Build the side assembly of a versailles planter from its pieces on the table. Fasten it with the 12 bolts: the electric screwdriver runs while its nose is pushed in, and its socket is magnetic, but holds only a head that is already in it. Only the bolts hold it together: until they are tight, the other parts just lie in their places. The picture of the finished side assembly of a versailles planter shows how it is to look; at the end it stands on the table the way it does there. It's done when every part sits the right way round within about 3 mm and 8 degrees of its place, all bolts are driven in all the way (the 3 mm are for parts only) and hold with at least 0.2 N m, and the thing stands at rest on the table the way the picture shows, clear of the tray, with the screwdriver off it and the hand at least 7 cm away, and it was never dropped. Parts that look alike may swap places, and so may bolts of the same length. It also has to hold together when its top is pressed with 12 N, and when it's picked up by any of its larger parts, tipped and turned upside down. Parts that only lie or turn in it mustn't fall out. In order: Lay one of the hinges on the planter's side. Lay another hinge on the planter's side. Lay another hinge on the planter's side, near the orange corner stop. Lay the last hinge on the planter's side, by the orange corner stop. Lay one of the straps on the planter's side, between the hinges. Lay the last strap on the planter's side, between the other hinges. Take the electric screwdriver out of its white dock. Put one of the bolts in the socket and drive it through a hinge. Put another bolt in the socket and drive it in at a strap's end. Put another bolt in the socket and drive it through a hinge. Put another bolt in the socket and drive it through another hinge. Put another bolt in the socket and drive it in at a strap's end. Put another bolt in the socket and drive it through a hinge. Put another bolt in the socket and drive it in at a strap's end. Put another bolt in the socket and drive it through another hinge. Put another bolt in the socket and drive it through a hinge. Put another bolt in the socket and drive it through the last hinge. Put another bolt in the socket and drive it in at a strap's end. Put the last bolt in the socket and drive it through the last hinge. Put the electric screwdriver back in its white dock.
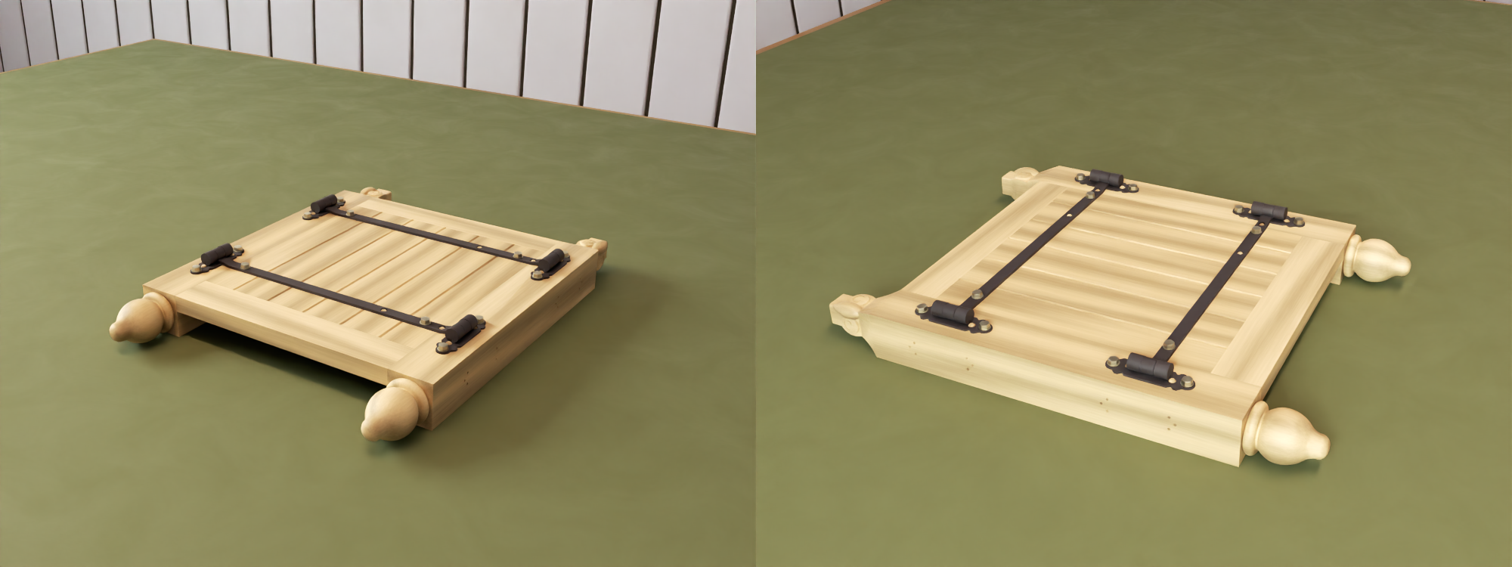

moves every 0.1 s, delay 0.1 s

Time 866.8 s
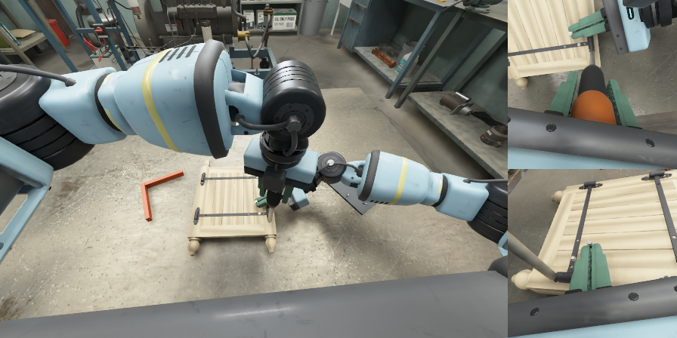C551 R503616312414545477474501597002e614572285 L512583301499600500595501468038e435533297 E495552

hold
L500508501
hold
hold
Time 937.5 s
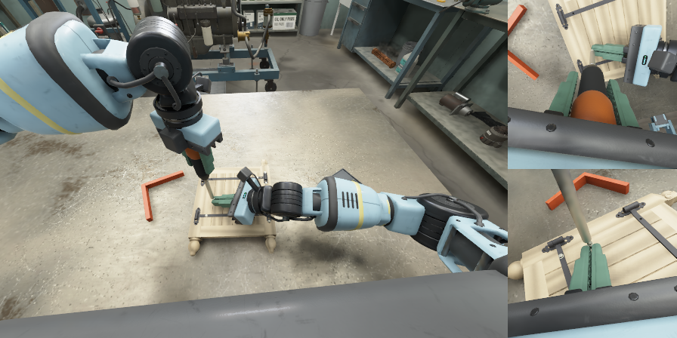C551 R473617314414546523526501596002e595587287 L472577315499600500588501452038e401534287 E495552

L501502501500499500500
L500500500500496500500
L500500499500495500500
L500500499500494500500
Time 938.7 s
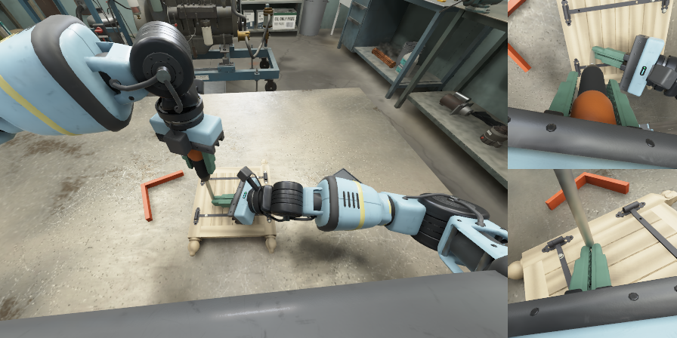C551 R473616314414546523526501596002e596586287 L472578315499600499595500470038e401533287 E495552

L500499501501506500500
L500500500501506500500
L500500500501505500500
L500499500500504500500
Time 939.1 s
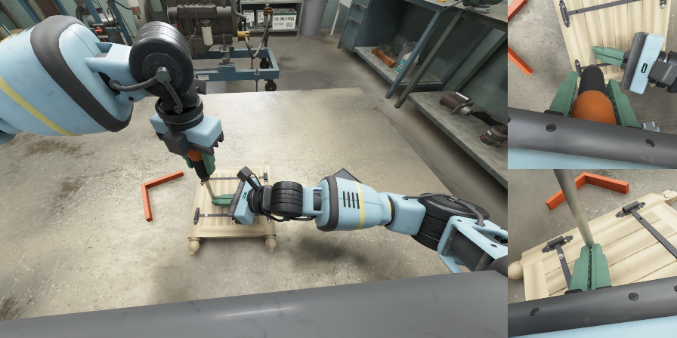C551 R473616314414546523526501596002e596586287 L472578315499600500593501463038e401534287 E495552

hold
hold
hold
hold
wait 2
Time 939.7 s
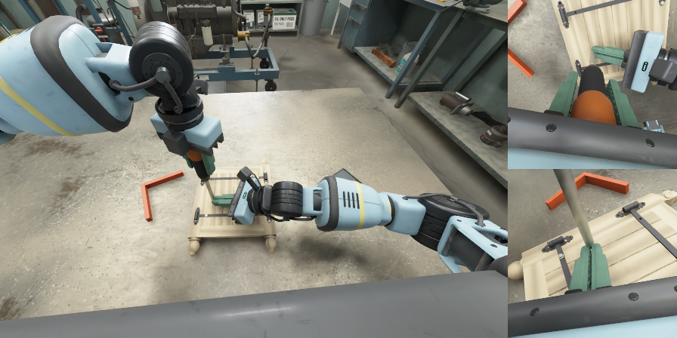C551 R473616314414546523526501596002e596586287 L472578315499600500592501461038e401534287 E495552

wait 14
L500498500
hold
L500497500
hold
hold
hold
hold
hold
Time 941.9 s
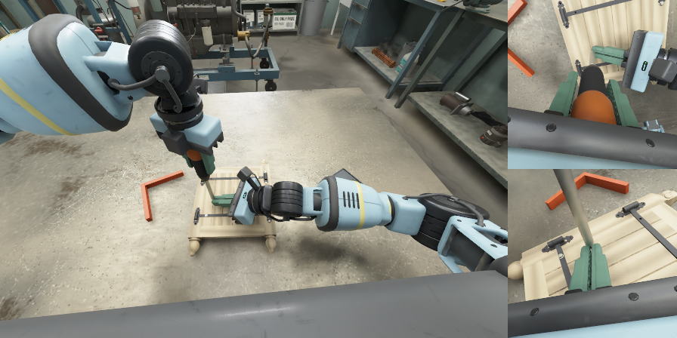C551 R473616314414546523526501596002e596586287 L472577315499600500592500461038e401533287 E495552

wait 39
L500500500
L499500500500502500500
L499500500500506500500
L500500500500510500500
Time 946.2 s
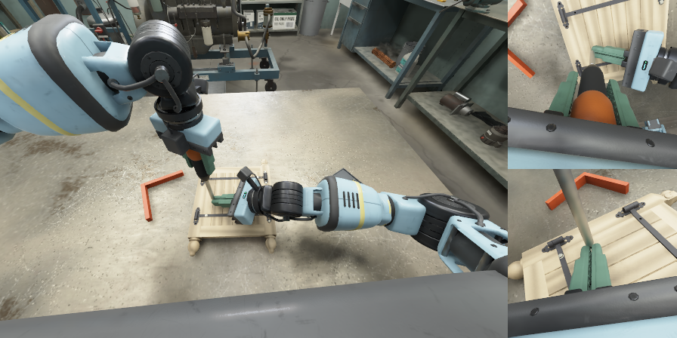C551 R473616314414546523526501596002e596586287 L472577315500600500591500458038e401533287 E495552

L500500500500511501500
R500503500 L500500500500509501500
L499500500500506500500
hold
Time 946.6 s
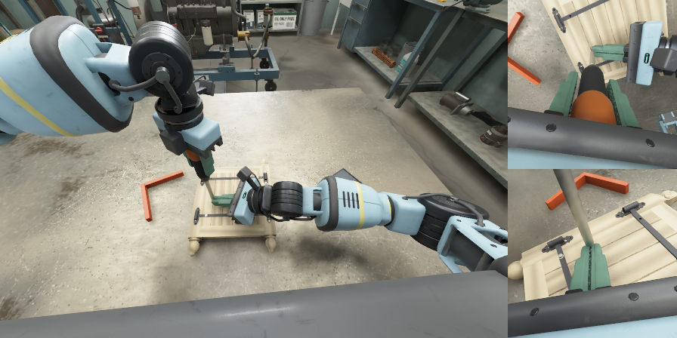C551 R473616314414546523526501596001e595586287 L472578315499600500584501446038e401534287 E495552

L500499500500498500500
L501499500500495501500
L501499500500496501500
L500498500500498500500
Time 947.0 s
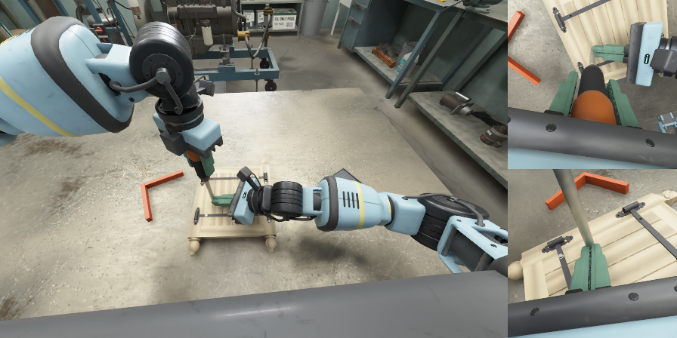C551 R473616314414546523526501596001e595586287 L472578315499600500586501448038e401534287 E495552

hold
hold
L500497500
hold
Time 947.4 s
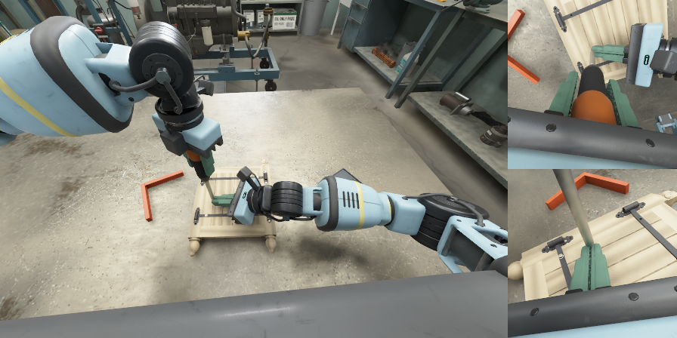C551 R473616314414546523526501596001e596586287 L472578315499600500586501449038e401534287 E495552

hold
L500498500
hold
hold
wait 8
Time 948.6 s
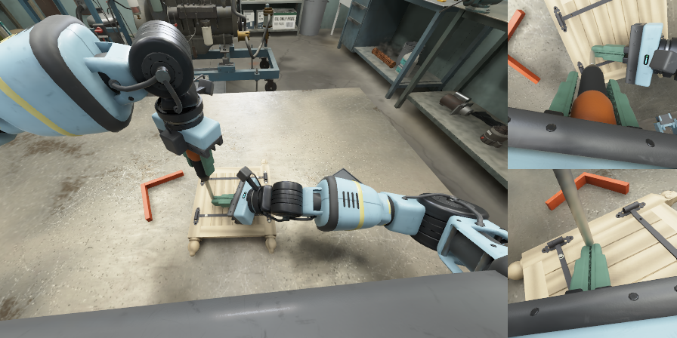C551 R473616314414546523526501596001e595586287 L472577315499600500586501449038e401534287 E495552

hold
L500499500500499500500
hold
L500499500500500500500
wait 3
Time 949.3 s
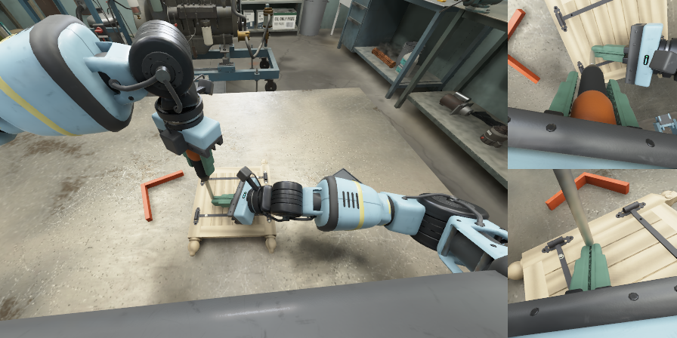C551 R473616314414546523526501596001e595586287 L472577315499600500586501450038e401534287 E495552

hold
hold
hold
hold
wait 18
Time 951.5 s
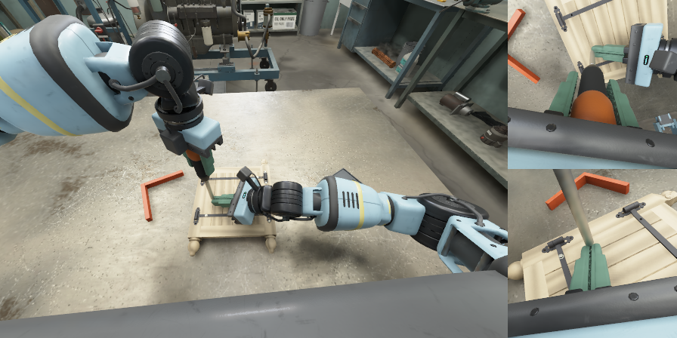C551 R473616314414546523526501596001e595586287 L472577315499600500586501450038e401534287 E495552

hold
hold
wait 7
R501504500500500499515
R501504500500500499508
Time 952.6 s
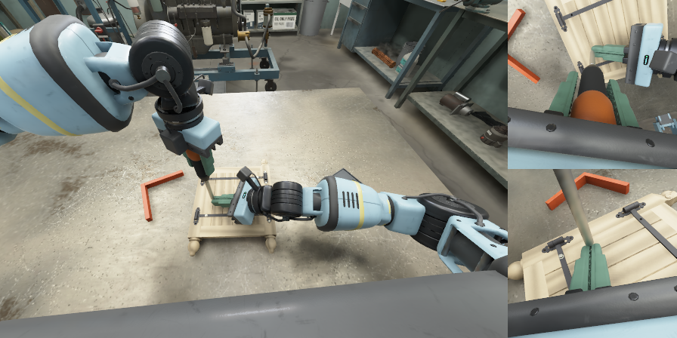C551 R473616314414546523526501596001e595586287 L472577315499600500586501450038e401534287 E495552

hold
L500499500
hold
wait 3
L500498500
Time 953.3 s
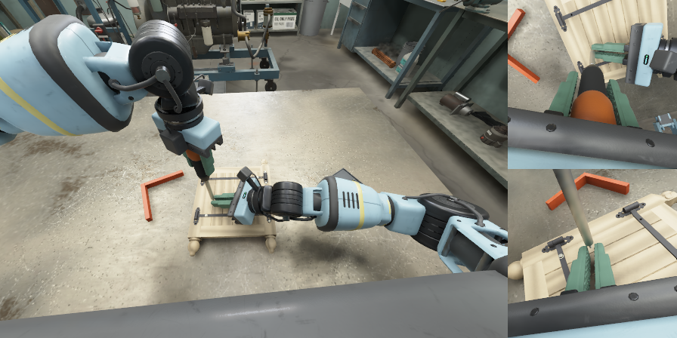C551 R473616314414546523526500597008e596586287 L472577315499600500586501450038e401534287 E495552

L500496500
R503502499e502495500 L497493499
R508499498 L491492496
R516492496 L484495492
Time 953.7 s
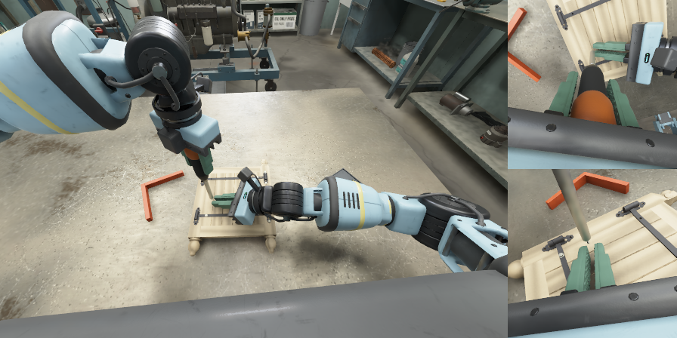C551 R474616314414546523526500596008e596586287 L471576314499600500586501450038e401533287 E495552

R525483492 L478501488
R533480493500500498500 L478504487
R538484495501499495500e534472496 L483504490
R541490499503498491500 L490502495
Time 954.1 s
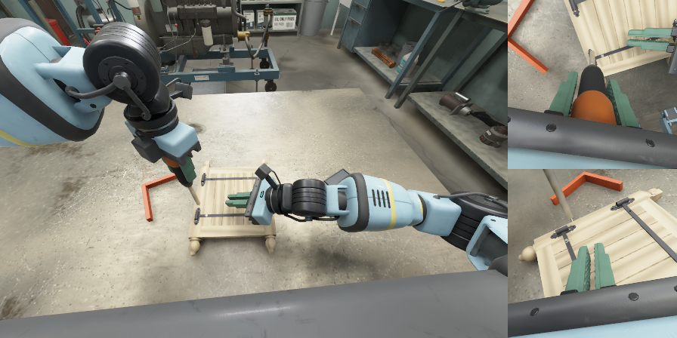C551 R486610311416549523526500596008e606581285 L462577309499600500587501450038e393534282 E495552

R545497505504497485500
R548502510505496481500e524458500 L500499499
R551504513505495479500
R552504514504494477500 L500499500
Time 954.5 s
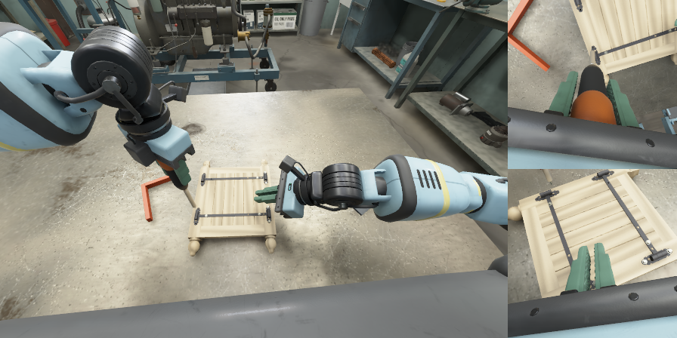C551 R506609314428565524520487597008e619565284 L461577308499600500586501450038e390535280 E495552

R551503514504493477500
R551503514503493477500
R553505515503493477500e510477494
R554506515502492477500
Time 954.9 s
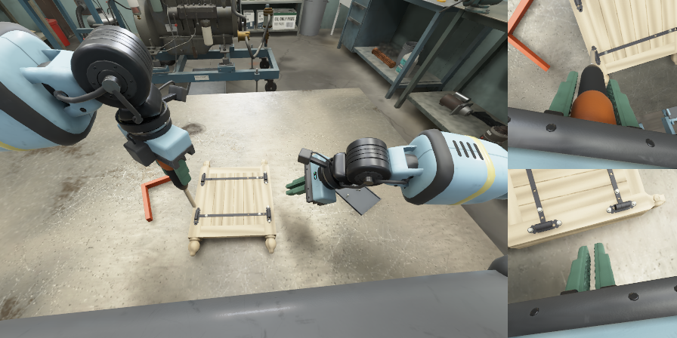C551 R529610320451585522505477597008e626552281 L461577309499600500586501450038e390535280 E495552

R553508513501492477500
R552508512500492478500
R551504512499491478500
R552502512498491478500e501488500
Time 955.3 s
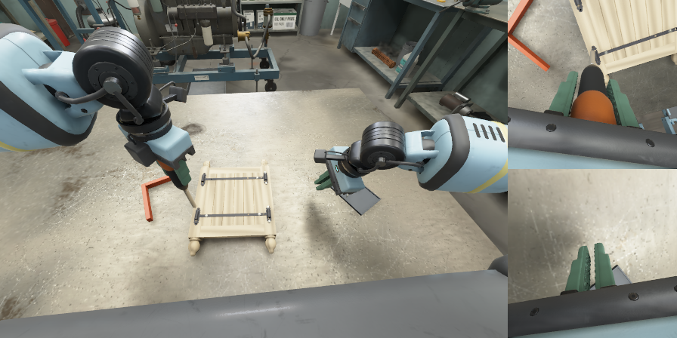C551 R552613326479596519485478596008e629546278 L461578309499600500586501450038e390535281 E495552

R554500512497491478500
R553500513496491478500
R550503513496491479500
R542505511496493482500
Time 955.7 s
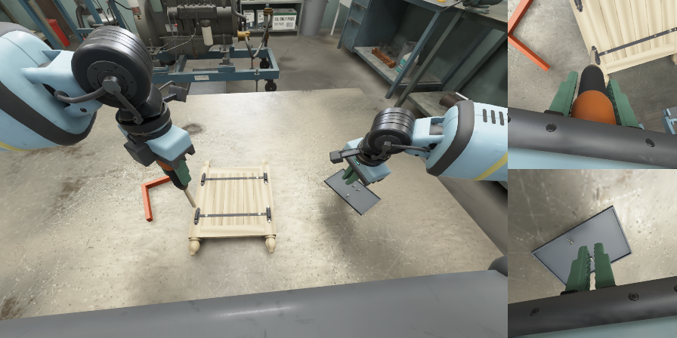C551 R575613331508599513466490594008e630542278 L461577309499600500586501450038e390535281 E495552

R531507508497495487500
R518508505498497493500
R508508502
R502506500
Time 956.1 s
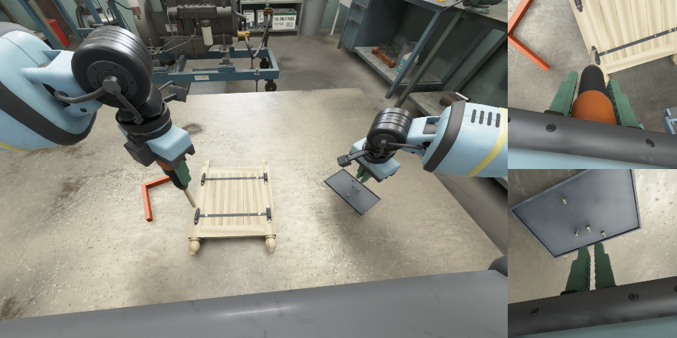C551 R587616334523597510459500591008e629542279 L461577309499600500586501450038e390535280 E495552

R500502499501500499500
hold
R500500500
hold
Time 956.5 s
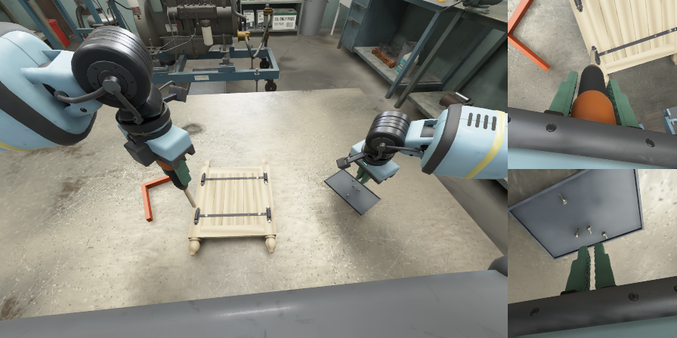C551 R587617334524596511459500591008e629543279 L461577309499600500586501450038e390535281 E495552

hold
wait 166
R500503500500499500500 L500501500
R500507500500498500500e498499502 L501503502
R500512500500498500500 L502505503
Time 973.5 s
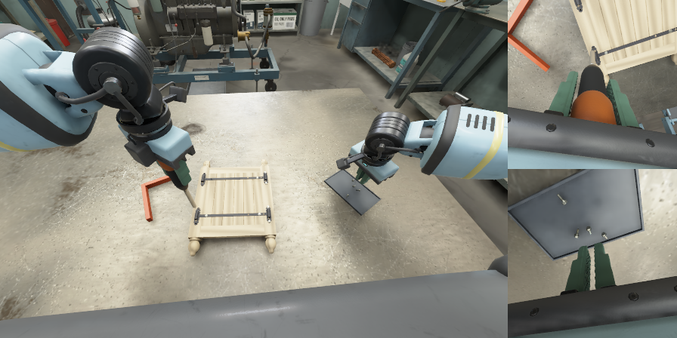C551 R587618334524596511458500591008e629543279 L461578309499600500586501450038e390535281 E495552

R500515501500497500500 L503506503
R500515499 L502505502
R500509499500499500500 L501503500
R500505500 L500502499
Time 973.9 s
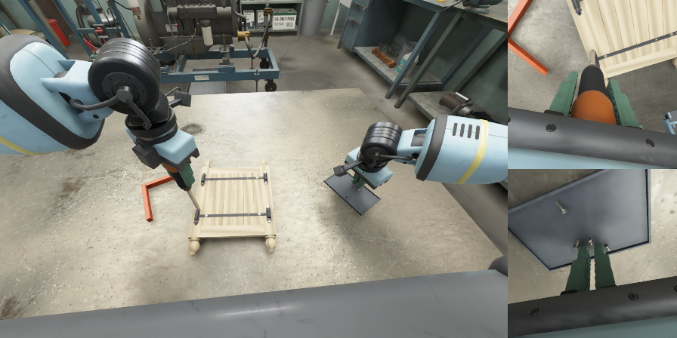C551 R587624334524596512455500589008e628545280 L462581310499600500586501450038e391536281 E495552

R499503500 L500502499
hold
L500501501
R499503500
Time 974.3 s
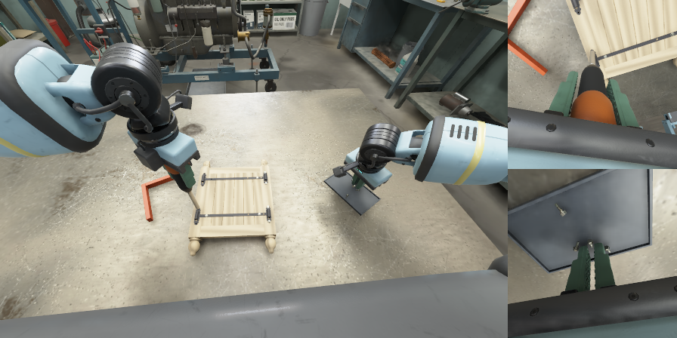C551 R587625334524596512455500589008e628545280 L462582310499600500586501450038e391537281 E495552

L500500500
hold
L500499500
hold
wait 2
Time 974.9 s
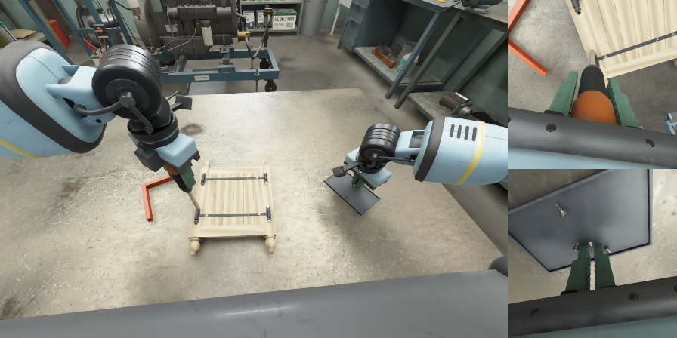C551 R587625334524596512455500589007e628545280 L462582310499600500586501450038e391537281 E495552

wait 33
R498503500500499501503
R498503500500499501503
R499503500500500501490
hold
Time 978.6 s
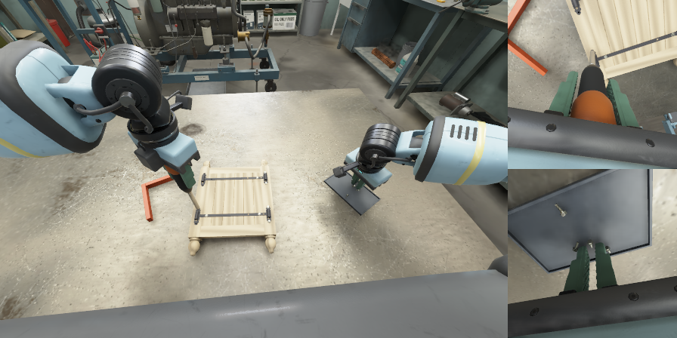C551 R586625334523596512454500589004e628545280 L462582310499600500586501450038e391537281 E495552

hold
L500499500
hold
hold
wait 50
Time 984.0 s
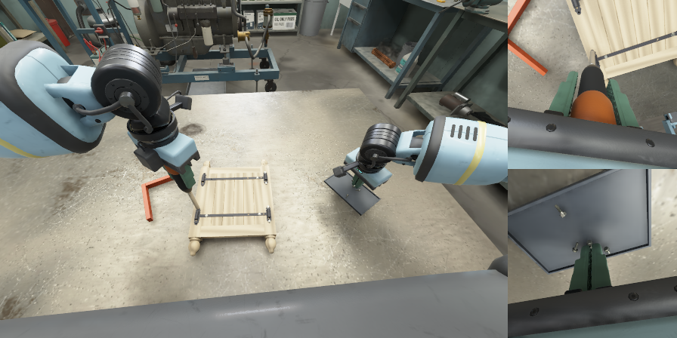C551 R586625334523597512455500589002e628545280 L462582310499600500586501450038e391537281 E495552

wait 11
R500499499 L500500501
R500493499 L500501501
R495485499500501502500 L500503500
R487481498501502505500 L500505500
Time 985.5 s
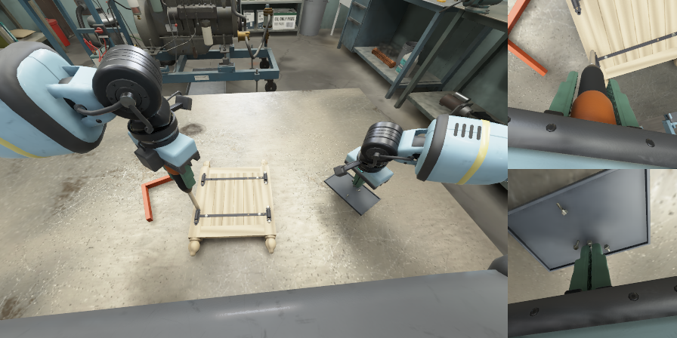C551 R586622334522597512455499589002e628545280 L462583310499600500586501450038e391537281 E495552

R474484496503505510500 L500506500
R462491494504507515500 L500508501
R455495491503508518500e500501500 L500509501
R452496490503509519500 L500510501
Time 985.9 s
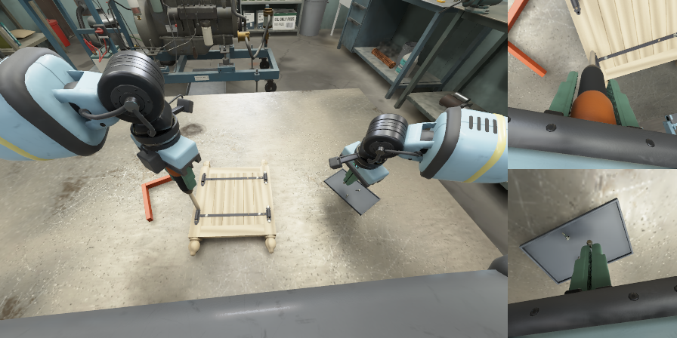C551 R573617332507599515463488592002e629544279 L462584310499600500586501450038e391538281 E495552

R449496491502509520500 L500511500
R448496492502509521500
R448496492501509521500
R449496491500508521500e495508505
